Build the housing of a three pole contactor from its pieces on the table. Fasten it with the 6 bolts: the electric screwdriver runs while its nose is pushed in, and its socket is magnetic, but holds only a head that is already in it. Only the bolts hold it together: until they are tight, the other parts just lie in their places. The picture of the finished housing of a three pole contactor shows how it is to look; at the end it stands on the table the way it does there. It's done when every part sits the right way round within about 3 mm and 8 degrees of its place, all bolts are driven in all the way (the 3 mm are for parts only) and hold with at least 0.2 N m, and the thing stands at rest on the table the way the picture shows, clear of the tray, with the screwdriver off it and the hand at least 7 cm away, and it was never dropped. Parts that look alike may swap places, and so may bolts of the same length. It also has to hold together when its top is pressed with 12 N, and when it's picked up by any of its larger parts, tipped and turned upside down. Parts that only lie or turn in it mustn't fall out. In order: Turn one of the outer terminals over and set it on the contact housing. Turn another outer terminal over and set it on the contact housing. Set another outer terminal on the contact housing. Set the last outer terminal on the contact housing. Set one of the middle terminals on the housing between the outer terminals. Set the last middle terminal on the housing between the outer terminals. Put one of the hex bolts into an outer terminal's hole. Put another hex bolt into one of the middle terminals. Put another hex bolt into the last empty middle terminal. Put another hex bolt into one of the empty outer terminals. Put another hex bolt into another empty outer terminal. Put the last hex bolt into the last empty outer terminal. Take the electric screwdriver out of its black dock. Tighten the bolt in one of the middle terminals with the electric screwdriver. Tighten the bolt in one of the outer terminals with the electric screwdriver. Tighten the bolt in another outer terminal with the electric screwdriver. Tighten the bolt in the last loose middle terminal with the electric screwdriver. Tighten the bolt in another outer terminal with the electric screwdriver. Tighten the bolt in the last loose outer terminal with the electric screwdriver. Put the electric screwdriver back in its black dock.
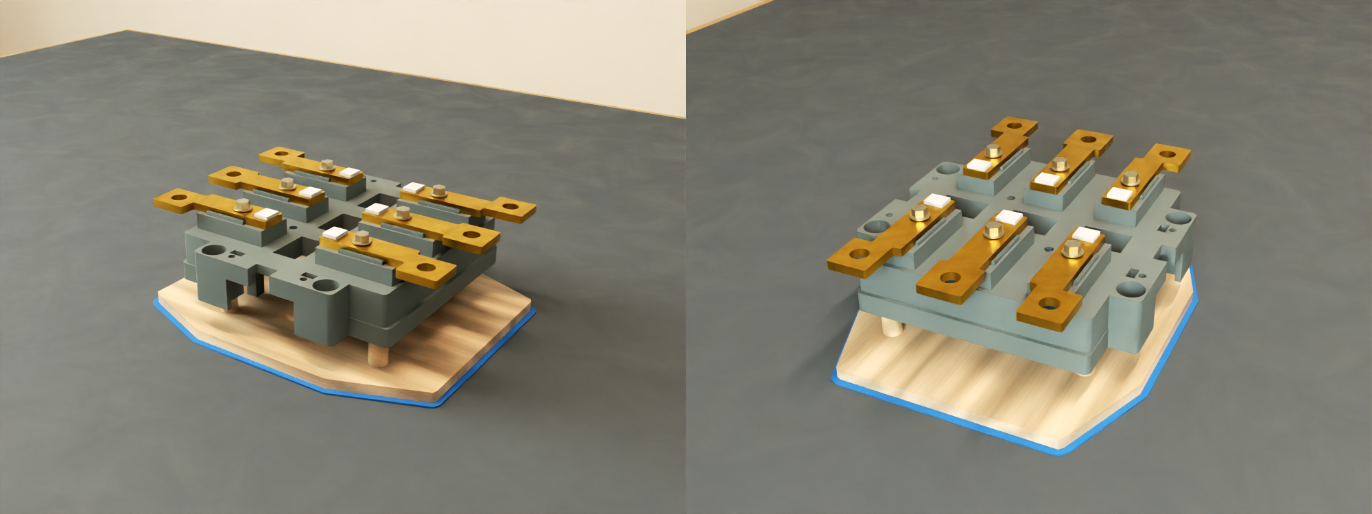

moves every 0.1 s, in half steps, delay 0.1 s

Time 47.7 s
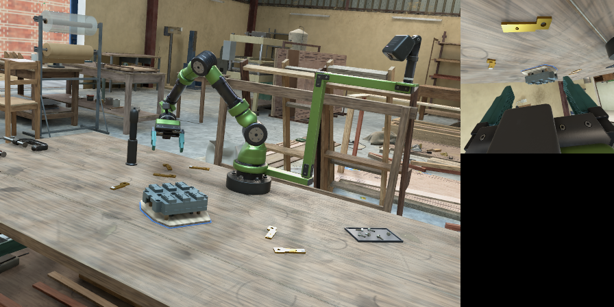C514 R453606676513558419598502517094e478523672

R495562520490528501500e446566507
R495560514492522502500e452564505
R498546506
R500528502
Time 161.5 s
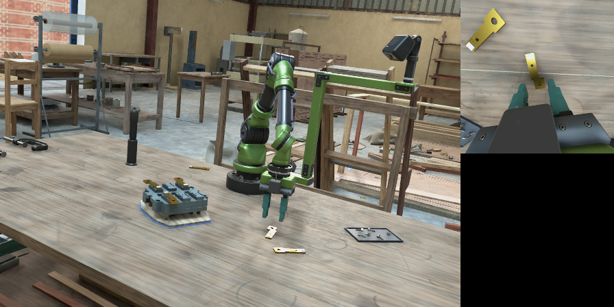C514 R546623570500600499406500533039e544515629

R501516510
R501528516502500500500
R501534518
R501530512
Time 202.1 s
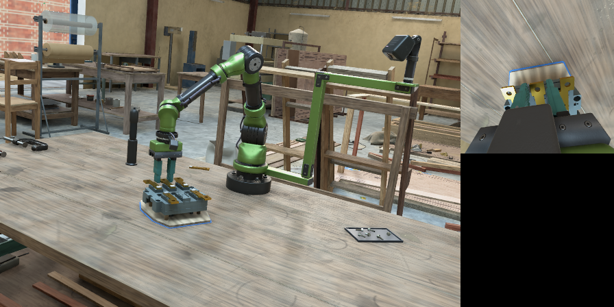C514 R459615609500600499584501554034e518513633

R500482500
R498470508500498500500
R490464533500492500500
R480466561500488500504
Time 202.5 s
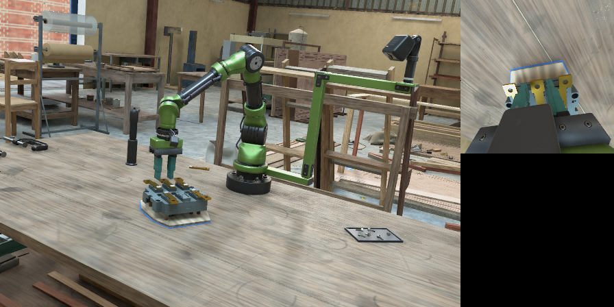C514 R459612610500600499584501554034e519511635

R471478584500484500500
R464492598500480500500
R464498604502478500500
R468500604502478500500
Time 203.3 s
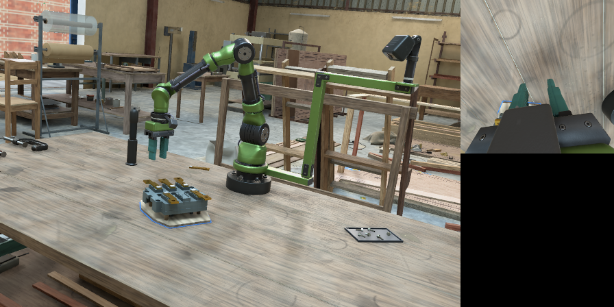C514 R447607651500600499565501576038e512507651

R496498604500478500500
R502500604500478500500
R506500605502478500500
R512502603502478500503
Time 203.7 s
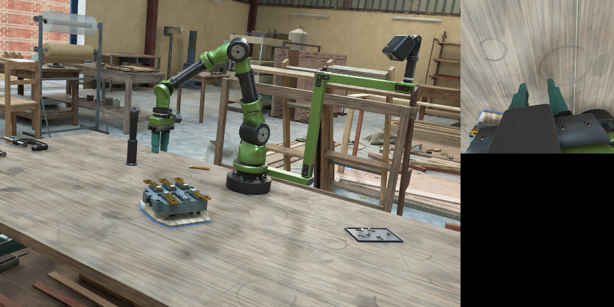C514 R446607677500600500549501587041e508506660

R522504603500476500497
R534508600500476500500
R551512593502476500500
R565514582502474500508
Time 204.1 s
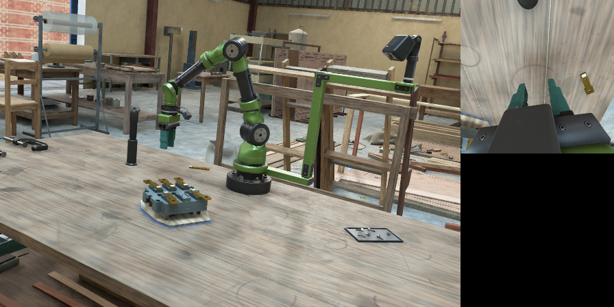C514 R452608699500600500533500594038e507505667

R578516569500474500500
R587518559500476500500
R591522551502478500500
R590526543502480500500
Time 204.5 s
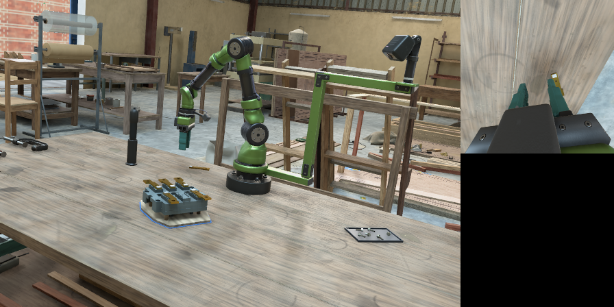C514 R470612714499600500515500599039e513503673

R580534537500482498500
R563540528500486498500e475506509
R533536514
R512528505e466510500
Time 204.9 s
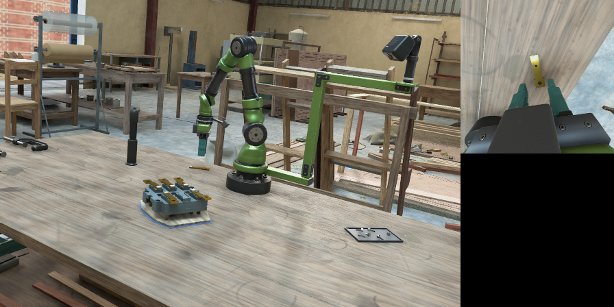C514 R485619721499600500503500600039e512504676

hold
R500504500
R498500500500498500500
hold
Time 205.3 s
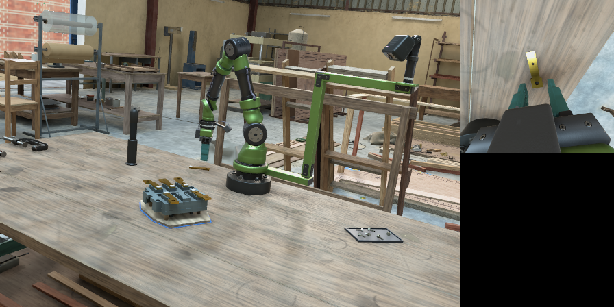C514 R486622721500600500503500600039e508505676

hold
hold
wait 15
R504506498
R510518497500502500500e482506497
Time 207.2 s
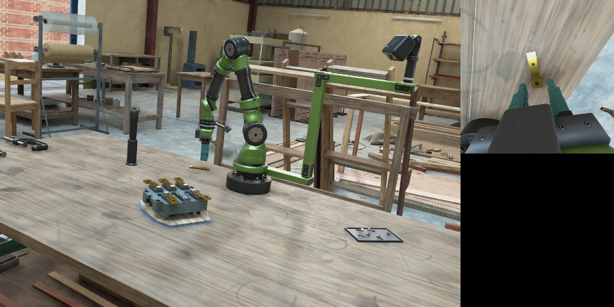C514 R486623721500600500502500600039e507505676

R512530497
R512538497e458518506
R512538497
R508530498e467516508
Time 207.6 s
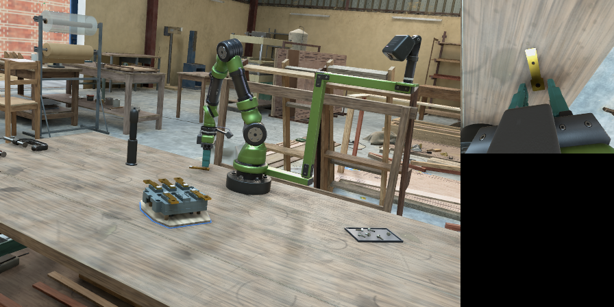C514 R489629721500600500503500600039e501508677

R502518498500502500500
hold
hold
hold
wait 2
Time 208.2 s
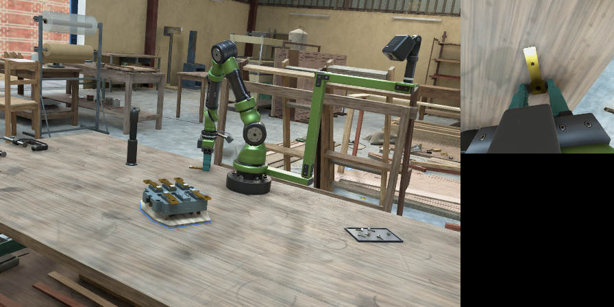C514 R489633720500600500504500600039e496510678

hold
hold
R500500500500500500461
hold
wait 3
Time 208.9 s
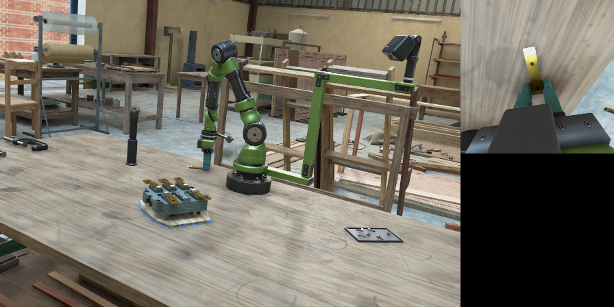C514 R489633720500600500504500600025e497510678

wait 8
R500490500e501498488
R500478500
R486458491500502500500
R471440478500506500500
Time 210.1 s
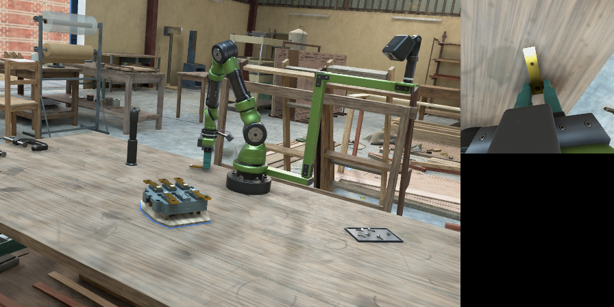C514 R489630720500600500504500600025e498509676

R454442461500510500500e551480449
R439454444500514500500
R429462438500516500500
R428464436500516500500e511502455
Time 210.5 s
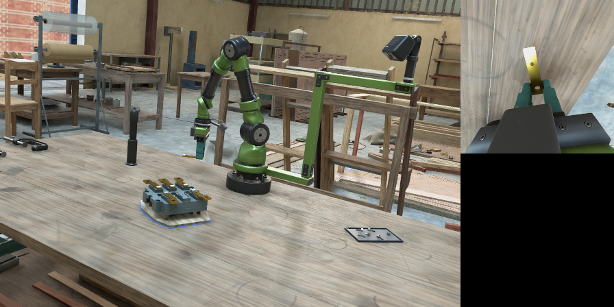C514 R480619712500600500511500599025e508505665

R428464432498516500500
R430466428498516502500
R438472420500516502500e505510448
R449478415500518500500
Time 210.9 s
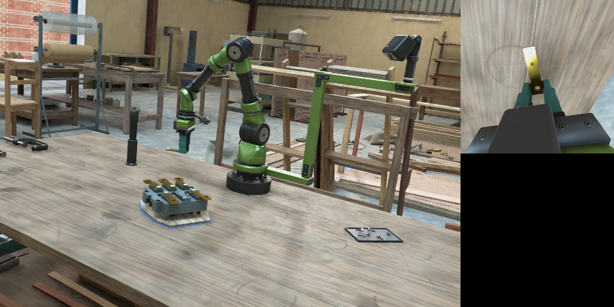C514 R462610695500600500525500597025e510507652

R459482409498518500500
R467486404498516502500
R476492400500516502500e521518445
R484498401500516500500
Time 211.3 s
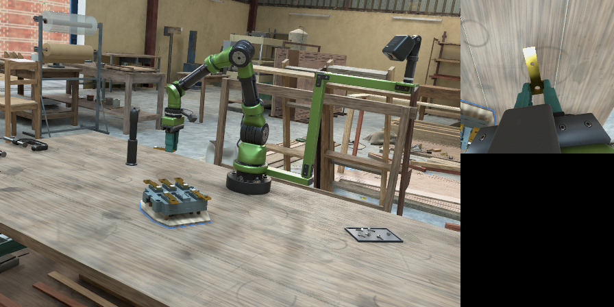C514 R455607677500600500536500593025e512509643

R486500397498516500500
R486500395498516500500
R490500393500516500500
R494498393500516500500e525532447
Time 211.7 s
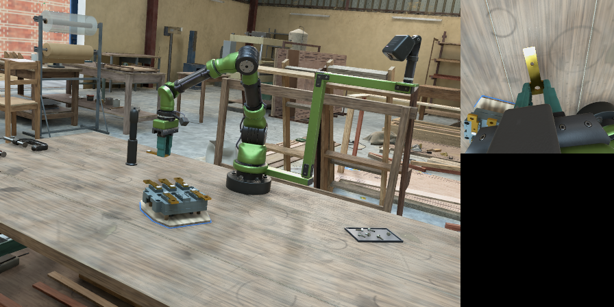C514 R451606654500600500547500588025e517514631

R502500396498516500500
R508502396498518500500
R516500397500518500500
R526500399500516500500
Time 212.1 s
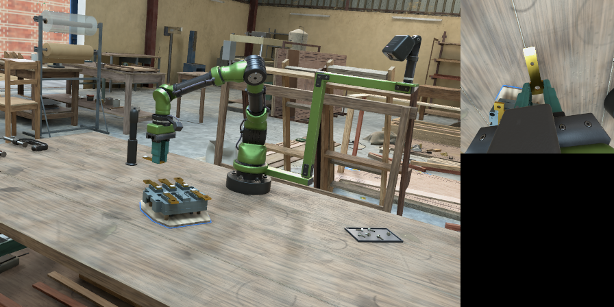C514 R451606631500600500559500581025e523521620

R534498402498516500500e548530469
R540496404498518500500
R543498406500516500500
R547502411500516500500
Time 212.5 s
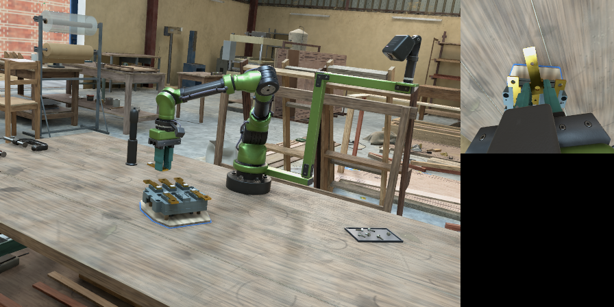C514 R459606609500600500569500573025e533527613

R553502415500516500500
R557502417498516500500
R557502417498516500500e545534485
R557504415500516500500
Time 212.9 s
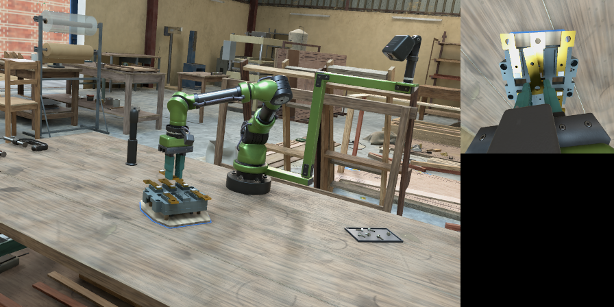C514 R470606590500600500577500564025e544533609

R553510423500514500500
R546516437500512500500
R530522458500508500500
R511524481
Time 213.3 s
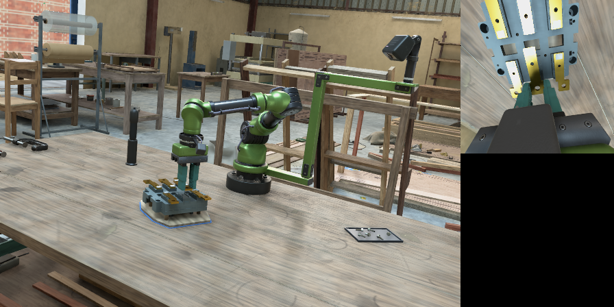C514 R482608573500600500584500554025e551541606

R500516496
R498506500
hold
R500500502
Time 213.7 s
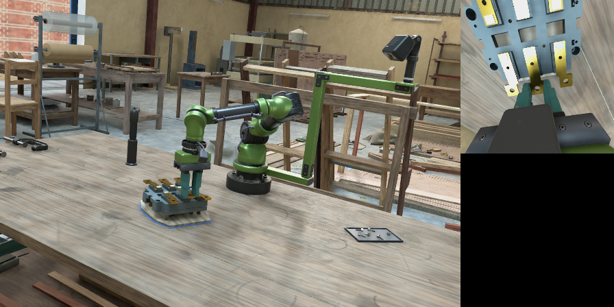C514 R483612571500600500585500553025e552544605

hold
hold
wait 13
R500502500
R502508500
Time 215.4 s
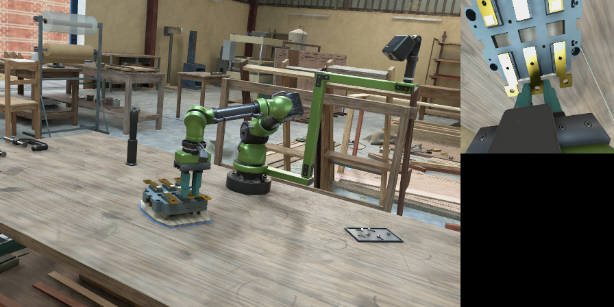C514 R483612571500600500584500554025e552544605

R502514500498498500500
R502514498
R502508498
hold
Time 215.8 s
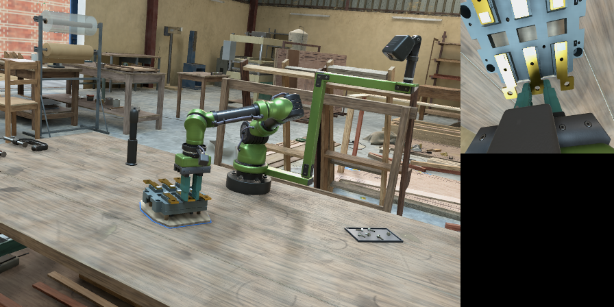C514 R483615571500600500584500554025e552545605

hold
R500500500
hold
hold
hold
hold
hold
hold
hold
hold
hold
hold
hold
hold
hold
hold
hold
hold
R500500498
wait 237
R500502498500500500514
R500502498500500500509
hold
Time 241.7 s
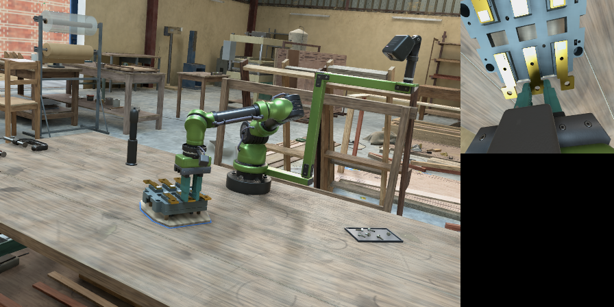C514 R484615570500600500584500554025e552545605

hold
R500494500
R500480500
R514468495498498498500
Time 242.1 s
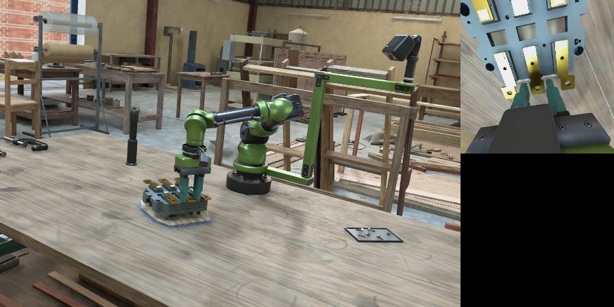C514 R484614570500600500584500554034e552544605

R539462486494494496500
R555468479490492493500e529480522
R561484478490492493500
R563498478490492491503e523476525
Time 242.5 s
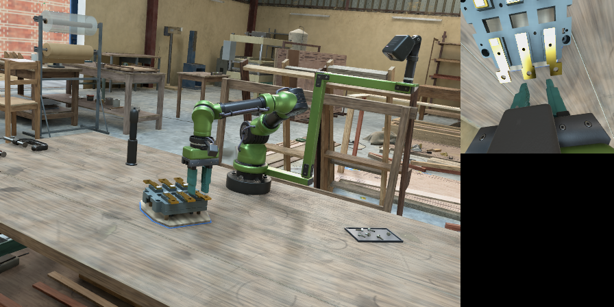C514 R492607567503600495582500558034e558540610

R568502476490490491497e491428550
R582500473487488489500e468400570
R598496470483486487496e464414570
R604496472485484487500e471438556
